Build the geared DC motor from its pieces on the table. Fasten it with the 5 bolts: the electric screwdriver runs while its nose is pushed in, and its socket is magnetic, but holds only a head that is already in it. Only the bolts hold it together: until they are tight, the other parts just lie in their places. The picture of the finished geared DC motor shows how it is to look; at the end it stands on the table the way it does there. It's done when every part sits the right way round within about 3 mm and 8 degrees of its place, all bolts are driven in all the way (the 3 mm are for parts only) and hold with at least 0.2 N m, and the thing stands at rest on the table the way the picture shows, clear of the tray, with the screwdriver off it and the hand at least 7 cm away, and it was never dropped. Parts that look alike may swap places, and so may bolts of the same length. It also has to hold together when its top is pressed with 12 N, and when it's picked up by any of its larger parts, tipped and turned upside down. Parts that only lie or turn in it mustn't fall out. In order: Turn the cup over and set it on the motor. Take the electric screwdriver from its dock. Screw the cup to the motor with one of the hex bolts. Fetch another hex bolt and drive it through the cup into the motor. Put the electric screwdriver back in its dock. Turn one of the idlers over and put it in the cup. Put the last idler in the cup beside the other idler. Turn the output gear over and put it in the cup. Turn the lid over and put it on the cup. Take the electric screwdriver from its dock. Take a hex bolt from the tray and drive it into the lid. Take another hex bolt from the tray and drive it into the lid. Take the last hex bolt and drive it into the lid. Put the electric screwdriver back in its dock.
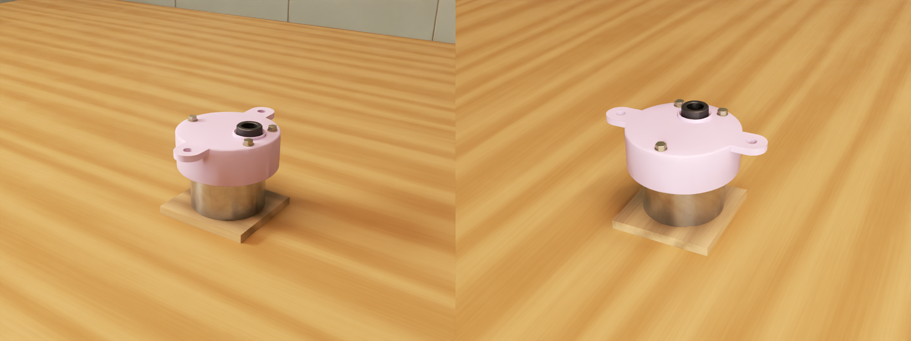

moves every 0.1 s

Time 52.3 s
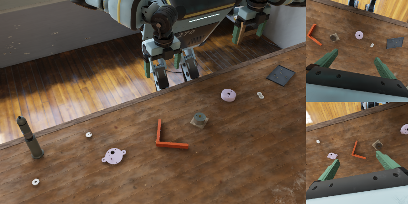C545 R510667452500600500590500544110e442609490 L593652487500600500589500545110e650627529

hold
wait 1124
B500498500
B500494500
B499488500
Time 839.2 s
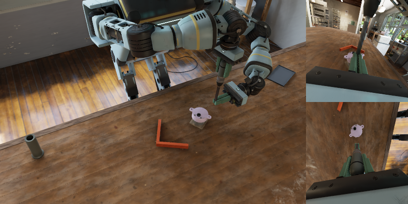C545 R569675461501600500441500581031e492633453 L567715460410504456456500590003e633690557

L500498500499500501512
hold
hold
L500505501501500500519
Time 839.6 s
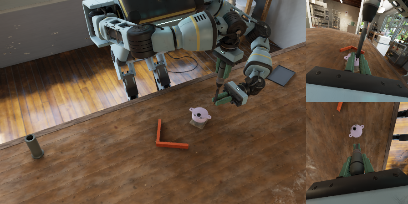C545 R569677461500600501441500581031e492633453 L567714460410503456456500590015e633690557

L500510500
L499515500501500498531
L499519499502500495500
R496500500 L498523499504500491527
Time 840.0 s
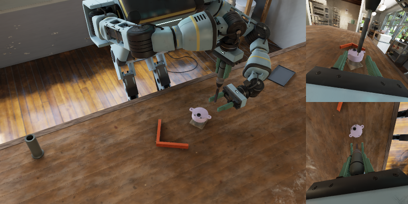C545 R569677461500600501441500581031e492633453 L567720460410507456456500590054e632691556

R490502499 L496525499505500489500e502491492
R483505498 L491523497505500489516
R478506497 L484517493504500491500
R479506497 L478511490503500494500
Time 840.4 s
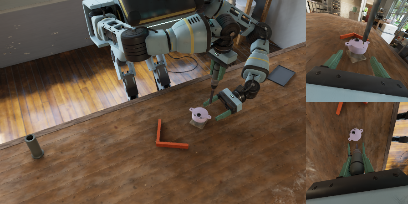C545 R562679460501600500441500581031e486635449 L563729458413523457456500590084e631689551

R483505498 L476505488
R489503499 L477501488500500499496
R495501499 L481500491
L488500495
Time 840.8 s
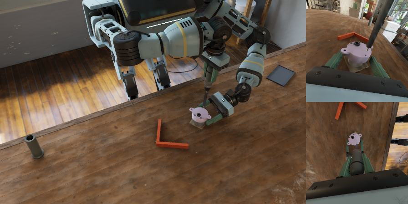C545 R557681459501600501441500581031e481636446 L553731453413526458456500590080e628690544

L495500498
hold
hold
L500500500500500500481
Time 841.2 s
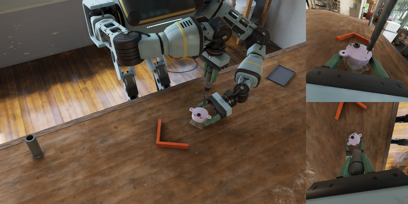C545 R557681459500600501441500581031e481636446 L552731453413526457456500590080e628690543

hold
hold
hold
hold
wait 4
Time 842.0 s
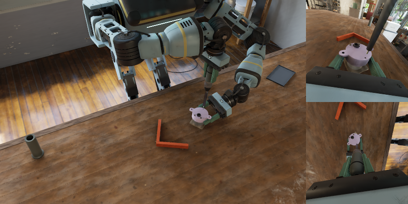C545 R557681459500600501441500581031e481636446 L552731453413526458456500590068e628690543

hold
hold
hold
hold
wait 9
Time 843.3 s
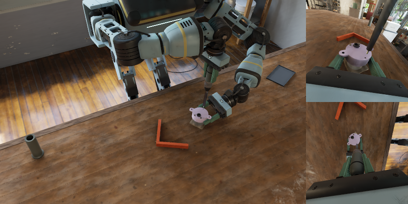C545 R557681459500600501441500581031e481636446 L552731453413526458456500590068e628690543

hold
hold
hold
hold
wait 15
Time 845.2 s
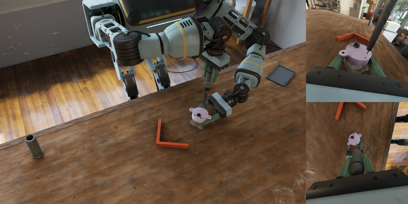C545 R557681459500600501441500581031e481636446 L552731453413526458456500590068e628690543

hold
hold
hold
hold
hold
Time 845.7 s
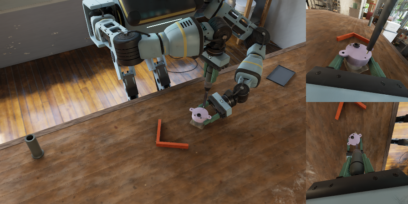C545 R557681459500600501441500581031e481636446 L552731453413526458456500590068e628690543

hold
hold
hold
hold
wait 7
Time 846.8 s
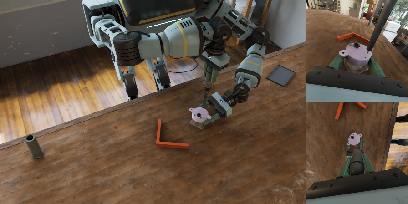C545 R557681459500600501441500581031e481636446 L552731453413526458456500590068e628690543

hold
R499501500501500499500
R498505499502500498500
R498507499
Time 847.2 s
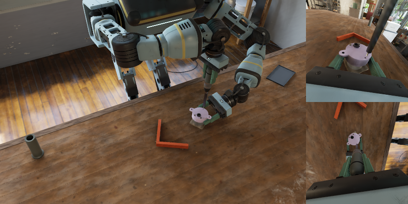C545 R556682459502600502441500581031e480637445 L552731453413526458456500590068e628690543

R499505500e496501498
R500503500 Le501499499
R500502500e498499500
hold
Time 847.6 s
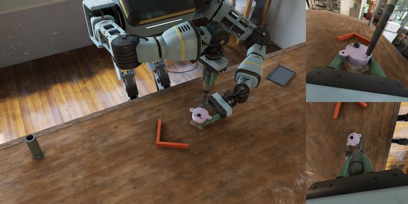C545 R556683459503600502441500581031e479638445 L552731452413526457456500590068e628690543

hold
hold
hold
hold
hold
hold
hold
hold
hold
hold
R500501500
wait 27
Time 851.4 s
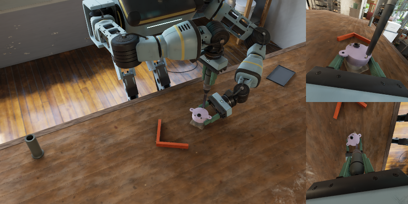C545 R556684459502600502441499581031e479637445 L552731452414526457456501590068e628690543

hold
hold
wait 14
R501501500
R501501499
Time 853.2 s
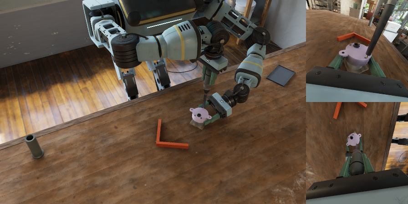C545 R556684459502600502441499581031e479637445 L552731452414526457456501590068e628690543

R502501499
R502501499500500499500
R502501499
hold
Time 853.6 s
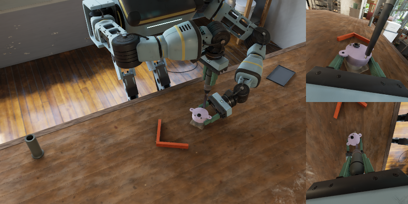C545 R557684459502600503441499581031e480638445 L552731452414526457456501590068e628690543

hold
R499501501
R499502501
R499502501
